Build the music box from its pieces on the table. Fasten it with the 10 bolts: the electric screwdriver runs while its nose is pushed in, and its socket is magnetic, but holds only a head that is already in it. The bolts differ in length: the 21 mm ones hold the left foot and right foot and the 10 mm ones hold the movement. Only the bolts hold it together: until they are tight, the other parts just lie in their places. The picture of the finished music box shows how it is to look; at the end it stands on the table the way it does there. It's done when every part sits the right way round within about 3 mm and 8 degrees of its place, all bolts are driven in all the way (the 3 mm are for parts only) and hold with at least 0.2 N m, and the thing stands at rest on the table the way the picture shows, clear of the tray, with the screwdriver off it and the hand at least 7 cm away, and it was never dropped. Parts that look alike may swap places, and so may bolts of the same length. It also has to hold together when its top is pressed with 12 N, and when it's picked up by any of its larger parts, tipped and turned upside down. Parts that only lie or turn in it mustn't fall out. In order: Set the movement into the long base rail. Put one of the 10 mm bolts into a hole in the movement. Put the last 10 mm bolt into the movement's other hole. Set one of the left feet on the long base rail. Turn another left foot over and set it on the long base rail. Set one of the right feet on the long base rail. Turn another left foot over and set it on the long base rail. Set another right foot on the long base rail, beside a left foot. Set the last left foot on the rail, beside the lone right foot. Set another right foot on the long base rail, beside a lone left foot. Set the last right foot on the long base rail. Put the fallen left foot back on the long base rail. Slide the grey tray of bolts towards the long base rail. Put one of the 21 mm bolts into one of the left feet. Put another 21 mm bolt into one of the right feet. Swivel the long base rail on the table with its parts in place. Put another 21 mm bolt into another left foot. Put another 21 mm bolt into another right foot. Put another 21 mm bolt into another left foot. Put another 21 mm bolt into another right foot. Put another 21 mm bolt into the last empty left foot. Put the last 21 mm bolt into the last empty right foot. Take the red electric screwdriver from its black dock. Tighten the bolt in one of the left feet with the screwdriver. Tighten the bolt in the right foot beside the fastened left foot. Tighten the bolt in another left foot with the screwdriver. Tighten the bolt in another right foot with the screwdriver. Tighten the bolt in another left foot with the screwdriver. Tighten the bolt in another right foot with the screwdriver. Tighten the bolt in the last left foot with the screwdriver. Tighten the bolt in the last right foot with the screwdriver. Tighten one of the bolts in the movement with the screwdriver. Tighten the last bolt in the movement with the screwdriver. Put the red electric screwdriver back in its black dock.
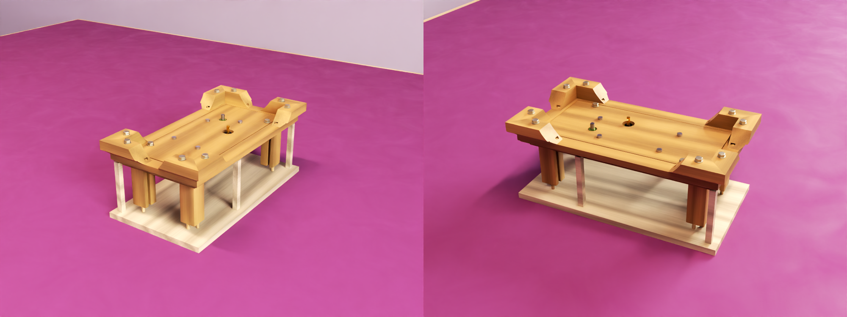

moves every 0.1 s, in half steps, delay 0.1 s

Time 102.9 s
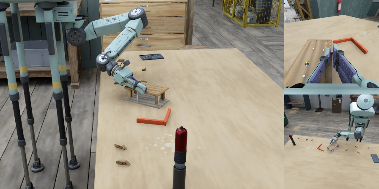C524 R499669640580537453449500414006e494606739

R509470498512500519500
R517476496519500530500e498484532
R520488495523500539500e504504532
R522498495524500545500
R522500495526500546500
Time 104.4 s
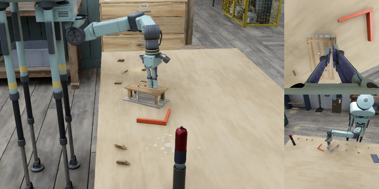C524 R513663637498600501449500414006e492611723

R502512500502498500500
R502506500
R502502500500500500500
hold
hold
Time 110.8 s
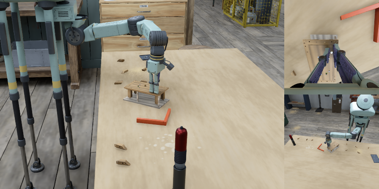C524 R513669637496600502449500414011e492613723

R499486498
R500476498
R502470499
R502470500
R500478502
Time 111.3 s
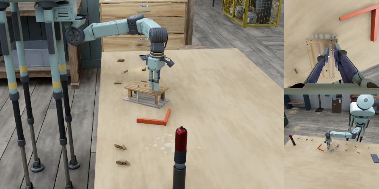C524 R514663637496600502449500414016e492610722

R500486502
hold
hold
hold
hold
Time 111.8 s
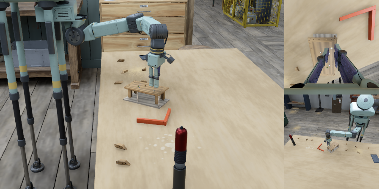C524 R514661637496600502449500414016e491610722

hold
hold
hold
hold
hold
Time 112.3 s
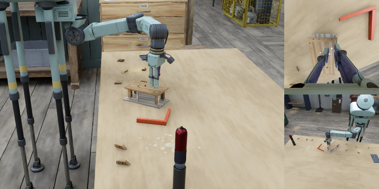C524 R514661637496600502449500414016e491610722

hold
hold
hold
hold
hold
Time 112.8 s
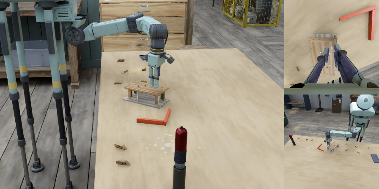C524 R514661637496600502449500414016e491610722

hold
hold
hold
hold
hold
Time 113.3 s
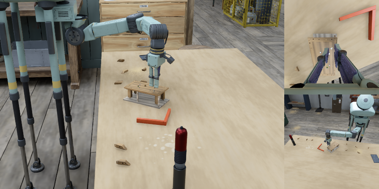C524 R514661637496600502449500414016e491610722

hold
hold
hold
hold
hold
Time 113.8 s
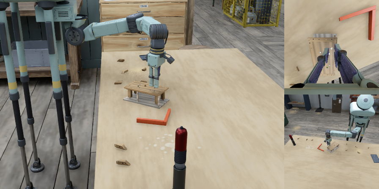C524 R514661637496600502449500414016e491610722

hold
hold
hold
hold
hold
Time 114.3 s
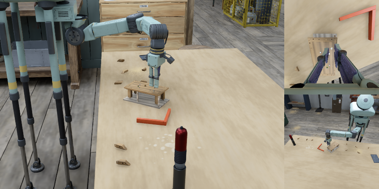C524 R514661637496600502449500414016e491610722

hold
hold
hold
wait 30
R500494500
R498482500
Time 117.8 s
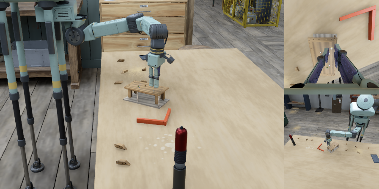C524 R514661637496600502449500414016e491609722

R496472509500498500494
R493470535500494500500
R494478565500490500500
R494496587500486500500e511482596
R493512599500482500500
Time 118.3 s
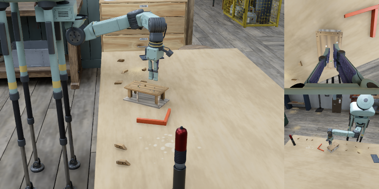C524 R512655649497600502455500411010e493605735

R492518607500482500500
R493514608500482500500
R492514605500482502500
R488514604501482502500
R486516606501482502500
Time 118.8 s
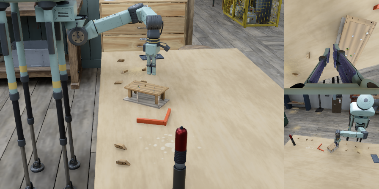C524 R510659676497600501470500404010e492604764

R486514604500484500500
R488514606500482500500
R489514602502482500500
R490516605502482500500
R490518607502484500500
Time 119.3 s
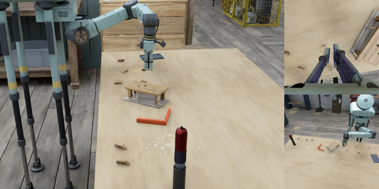C524 R507663703498600500486500401010e482604790

R490516607500484500500e445516589
R491514603500482500500
R491512601500482500500
R492514599502482500500
R492516599502484500500
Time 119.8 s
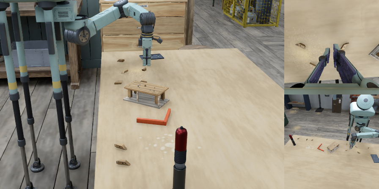C524 R505667730499600499502499400010e466607812

R492516599502484500500
R489514602502482500500
R486512604500482500500
R484514603500482500500
R487514602502482500500e419520542
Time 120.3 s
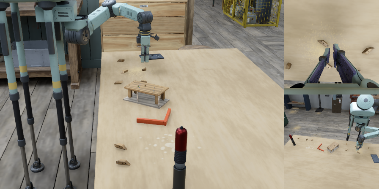C524 R502671757499600499517499401010e444610827

R489514600502482500500
R491514601502484500500
R491514601502484500500
R491514601500484498500
R490514607500482498500
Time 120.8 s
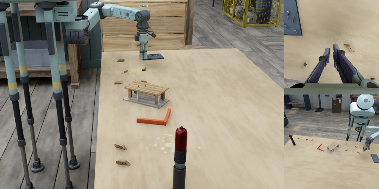C524 R499675784499600499532499405010e425615835

R490512605502482500500
R489516600502484500500
R488516588502486500500
R492514564502490499500
R497508536500494498500
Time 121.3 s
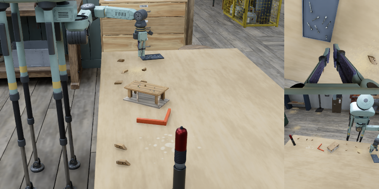C524 R497678808500600500545500410010e411617837

R501504513500498500500
R501500504
hold
hold
hold
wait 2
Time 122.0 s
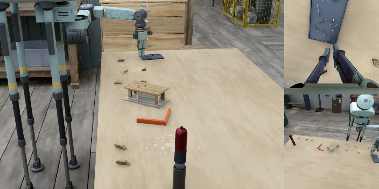C524 R497679809500600500545500411010e411618837

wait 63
R502502500499500504500
R505504503492500515500
R508506508484500529500
R509510513480500540500
R507512512479502544500e586498487
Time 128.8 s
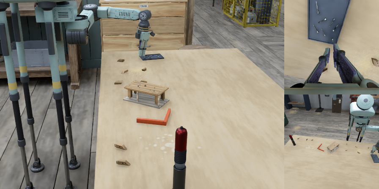C524 R498680811482598490546500411010e421618836

R506514510480502538500e579486483
R504512507487500526500e556480483
R505510505495500513500e532484487
R507506506
R509504504
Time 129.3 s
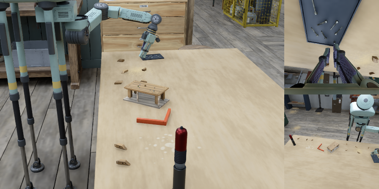C524 R500683813462590481545500411010e434615832

R509500504
R503490503
R500484502
hold
R500496500
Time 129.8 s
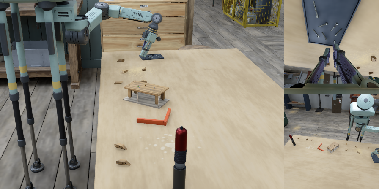C524 R501681813462591481545500411010e435615832

hold
hold
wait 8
R502500500500506498500
R502500500500518498500
R504498501499536496500
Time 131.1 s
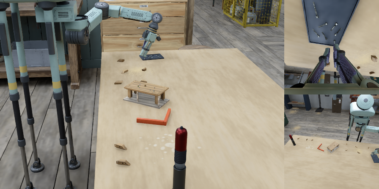C524 R501681814462591483540500408010e435614832

R506498501500556492500
R506498501499570489500
R506500501499572489500
R507498504499572489500
R509496504499572489500
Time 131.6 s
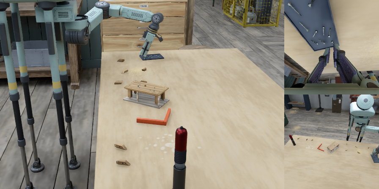C524 R503680814466594504482498402010e436613831

R509496504498574491500
R508498502496572491500
R508498502494574492500
R508498502492572492500
R508500502491572494500
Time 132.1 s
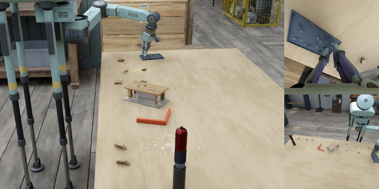C524 R505680815482597518425498434010e431612833

R508500502491572494500
R506500501491572496500
R508498500490574498500
R508498500490574498500
R508498500490574499500
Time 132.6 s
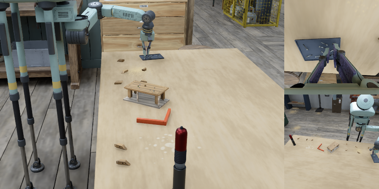C524 R507679815497599517400498494010e423615835

R506498501489574501500
R508498502489574503500
R506500500491572504500
R506498500491572504500
R506498500490572506500
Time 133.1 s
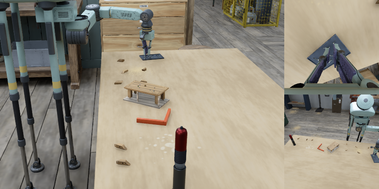C524 R509679815503600507418498557010e420619836

R506498501490574506500
R506500500493564504500
R504500501495546503500
R500500498497528503500
hold
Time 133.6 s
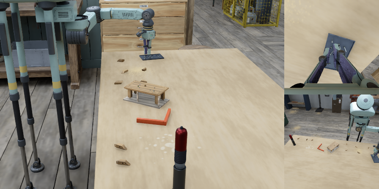C524 R510679815500600500454500589010e422621836

hold
R500500500500500500500
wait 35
R498504500
R493512496
R487522495
R485528494500498500500
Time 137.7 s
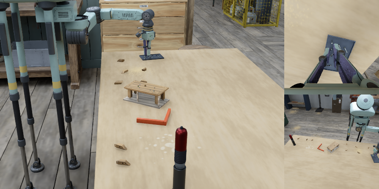C524 R508681814500600500455500589010e421622836

R486526497500502500500
R494518500500508500500
R498510501500512500500
R500506502500512500500
R498506501500510500500
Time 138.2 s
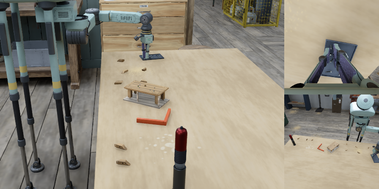C524 R507685814500600500461500592010e419625837

R498508501
hold
R500504500
R500502500500500500495
R500502500500500500495
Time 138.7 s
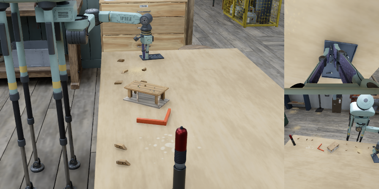C524 R506686814500600500463500593009e419625837

R500502500500500500495
hold
hold
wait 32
R500494500
R498482500
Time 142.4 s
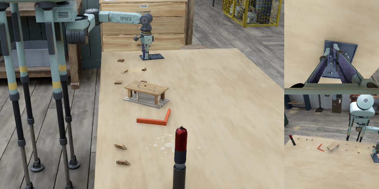C524 R506686814500600500463500593006e419625837

R497466487500496500500
R496450466500490500500
R499446440500482500500
R497456421500474500500
R496462410500472500500
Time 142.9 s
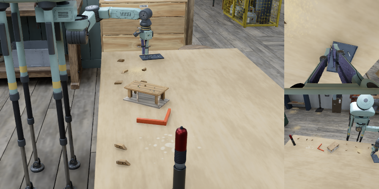C524 R505675803500600501452500588006e421618836

R495462406500470500500
R493460405498470500500
R494460410498470501500
R492464409498470501500
R491470405500470500500
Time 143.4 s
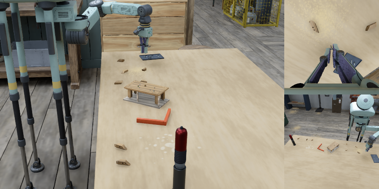C524 R503665779500600500431500572006e430609832

R490474402500470500500
R492476401498470500500
R492478401498468500500
R492482399498468501500e563472464
R492486399498468501500e573496465
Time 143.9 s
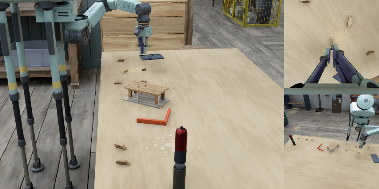C524 R501659754500600501413500550006e444599824

R492488399498468500500
R492490401500468500500e573504455
R490492402500468500500e575506449
R490498401498468500500e574506442
R494502402498468500500e573508438
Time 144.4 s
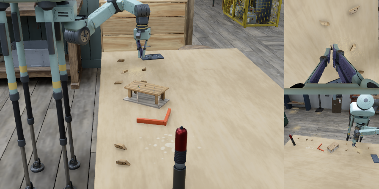C524 R498657728500600501403500523006e463599811

R494504402498468500500
R492506401500468500500e564498425
R491502403500468500500e565512423
R491502403498468500500
R493504403498468500500
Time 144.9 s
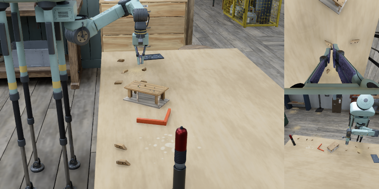C524 R496657702500600501400500495006e480600791

R493506397498468500500e548506409
R495506398498468500500e550524407
R496508402500470500500
R495506404500468498500
R493508405499468498500
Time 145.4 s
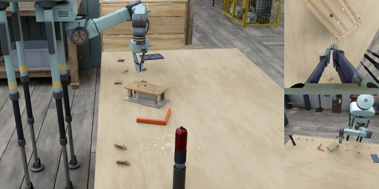C524 R494659676500600501406500467006e491601766

R491508403498468500500
R494508402498470500500
R494508402498470500500
R493512405499472498500
R493518428499478498500
